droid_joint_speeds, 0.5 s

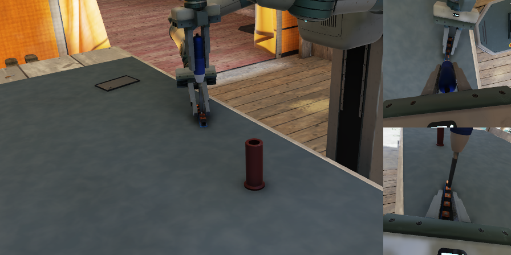R joints 63 43 -84 113 -122 29 11, 609 -1 23, 35 77 -53, 91 -42 0, 26. L joints 96 17 -84 89 -84 98 -24, 622 22 182, 0 -1 -100, -99 12 0, 33. Torso joints 587. Base. Camera 1254 1118 573, -43 -80 -42, -86 50 -6

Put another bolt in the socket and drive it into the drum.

[0.00, 0.00, 0.00, 0.00, 0.00, 0.00, 0.00, 0.80, 0.00, 0.01, 0.00, 0.02, 0.00, 0.00, 0.01, 0.82, 0.000, 0.000, 0.000, 0.000]
